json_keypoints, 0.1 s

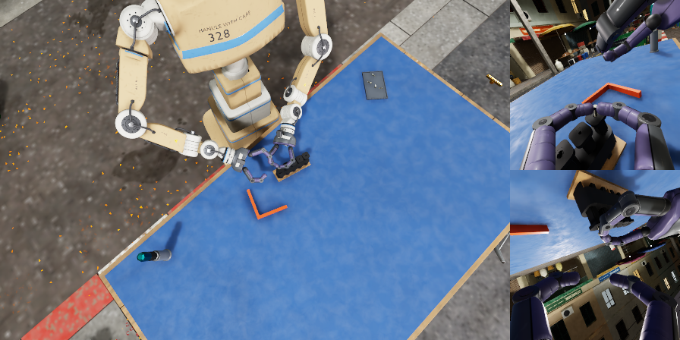R 527 -109 160, 65 69 -31, -56 71 42, 40, tips 0 -29 130, 0 28 131. L 527 -67 101, 73 -65 -18, -68 -68 -29, 3, tips 0 10 130, 0 -9 130. Base. Camera 773 -247 1136, -27 9 -96, 47 88 -5
{"right": {"points": [449.1, -191.7, 196.4, 544.1, -129.9, 146.9, 510.8, -87.3, 172.1], "thumb": [0.0, -28.6, 130.1], "index": [0.0, 27.8, 130.5]}, "left": {"points": [439.2, 11.7, 123.3, 519.7, -74.4, 98.1, 534.9, -59.2, 104.6], "thumb": [0.0, 10.0, 129.9], "index": [0.0, -9.1, 130.5]}, "base": [0.0, 0.0, 0.000]}

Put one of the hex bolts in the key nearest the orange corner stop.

{"right": {"points": [449.1, -191.7, 196.4, 544.1, -129.8, 147.0, 510.8, -87.3, 172.1], "thumb": [0.0, -28.5, 130.1], "index": [0.0, 27.9, 130.4]}, "left": {"points": [439.0, 10.8, 124.5, 520.2, -74.6, 99.6, 533.9, -60.8, 105.5], "thumb": [0.0, 7.1, 128.0], "index": [0.0, -5.9, 128.8]}, "base": [0.0, -0.1, -0.001]}
